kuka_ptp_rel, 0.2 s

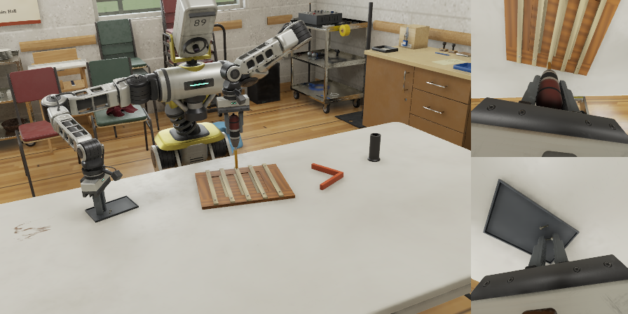R joints 72 85 -87 103 -95 76 -41, 365 -446 16, 0 0 -100, 86 -51 0, 15. L joints 128 25 -111 125 -62 69 73, 298 59 174, 0 0 -100, -26 -97 0, 36. Torso joints 316. Base. Camera 1744 -519 734, -85 34 -39, 39 92 -5

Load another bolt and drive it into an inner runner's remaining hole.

R: PTP_REL {A1 -0.08, A2 -0.04, A3 -0.07, A4 -0.12, A5 -0.01, A6 -0.12, A7 -0.06}
R: GRIP(0.0)
L: PTP_REL {A1 -0.12, A2 0.11, A3 -0.18, A4 0.34, A5 -0.32, A6 -0.22, A7 0.21}
L: GRIP(0.0)
